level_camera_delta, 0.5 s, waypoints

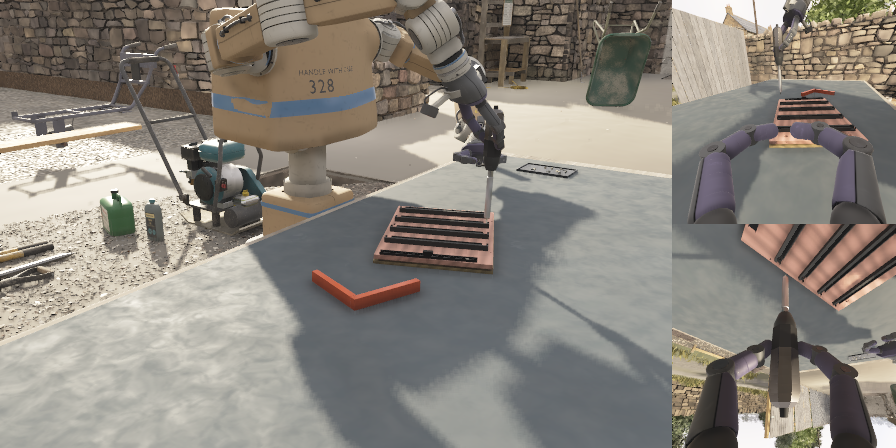R 280 215 1079, 53 83 19, -33 -1 94, 22, tips 0 -19 145, 0 20 145. L 335 327 1388, -22 0 -98, -98 0 22, 12, tips 0 15 130, 0 -14 130. Base. Camera 1196, 0 33 95, 100 0 0

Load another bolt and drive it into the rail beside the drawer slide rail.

R497532485500504500485t500532482i500455472 L500500500500500500501t500500500i500500500 B500500500
